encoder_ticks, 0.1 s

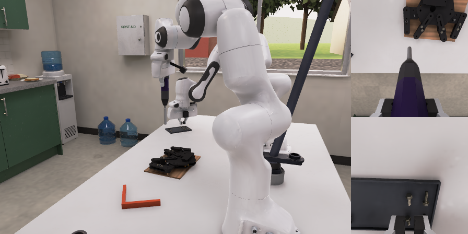R joints -66 38 43 128 -51 33 -119, 552 -528 44, 0 0 -100, -71 -71 0, 10. L joints 32 17 18 93 -6 70 51, 504 -113 358, 2 0 -100, 0 100 0, 34. Camera 18 1080 545, 33 -91 -26, -94 -34 -1
1293,2479,2536,3509,1463,2418,697,10,2408,2241,2248,3108,1978,2844,2623,34

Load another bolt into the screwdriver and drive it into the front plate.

1292,2488,2535,3505,1451,2418,701,10,2408,2241,2248,3106,1978,2846,2624,24
